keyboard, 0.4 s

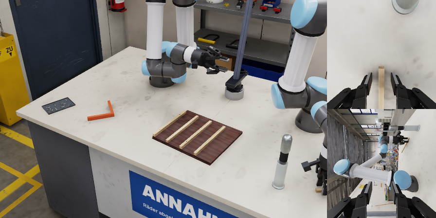R 252 728 1510, 79 0 -61, 0 100 0, 42. L 572 996 1022, 0 100 1, -4 -1 100, 42. Camera 1026, -1 54 84, 100 2 0

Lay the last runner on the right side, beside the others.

L> f2 s1 x40
